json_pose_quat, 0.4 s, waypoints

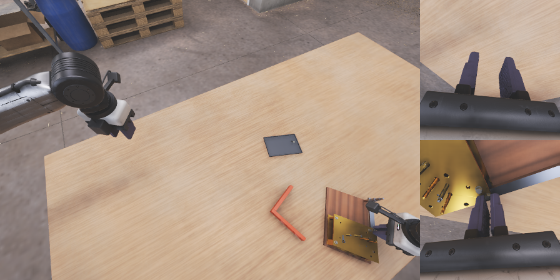R 227 -553 55, -2 -4 -100, 86 -50 0, 6. L 451 250 275, 0 1 -100, -12 -99 -1, 32. Base. Head 2 62. Camera 224 2 662, 47 2 -88, 3 -100 0
{"right": {"position": [0.227, -0.553, 0.055], "rotation": [0.012, 0.867, 0.498, -0.019], "gripper": 0.006}, "left": {"position": [0.451, 0.250, 0.275], "rotation": [0.003, -0.998, 0.061, -0.002], "gripper": 0.032}, "base": [0.000, 0.000, 0.000], "head": [0.035, 1.083]}

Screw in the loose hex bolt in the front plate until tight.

{"right": {"position": [0.226, -0.552, 0.055], "rotation": [0.011, 0.890, 0.456, -0.019], "gripper": 0.012}, "left": {"position": [0.451, 0.251, 0.275]}, "head": [0.032, 1.082]}
